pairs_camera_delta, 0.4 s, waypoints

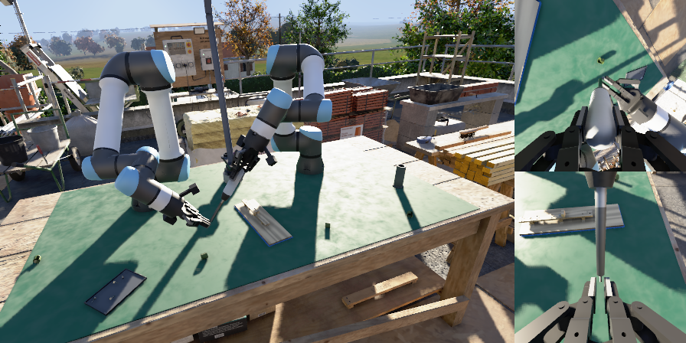R -183 167 966, 68 52 52, 36 38 -85, 10. L -64 9 944, -49 85 17, -45 -8 -89, 32. Camera 676, -5 -90 -43

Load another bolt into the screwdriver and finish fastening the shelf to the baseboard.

R: position x=-17 y=+0 z=-7 rotation rx=+0.1 ry=+0.0 rz=+0.1 | L: position x=+12 y=-18 z=-1 rotation rx=+0.0 ry=+0.8 rz=-0.5 grip=-10
